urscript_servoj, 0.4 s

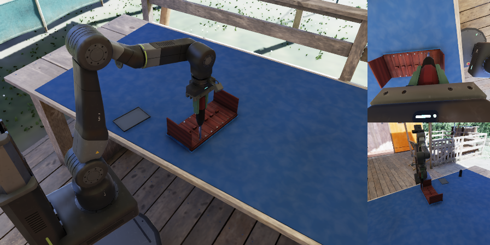R joints 1 21 80 1 78 82, 513 -74 196, 0 0 -100, -99 -12 0, 34. Torso joints 303. Base. Camera -75 -755 958, 44 59 -68, 79 -61 -2
servoj([0.0226, 0.3723, 1.4026, 0.0088, 1.3601, 1.4263])
rq_move(176)
set_torso([0.303])
set_base([0.000, 0.000, 0.0000])

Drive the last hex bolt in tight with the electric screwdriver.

servoj([0.0225, 0.3713, 1.4005, 0.0086, 1.3624, 1.4268])
rq_move(255)
set_base([0.000, 0.000, -0.0001])
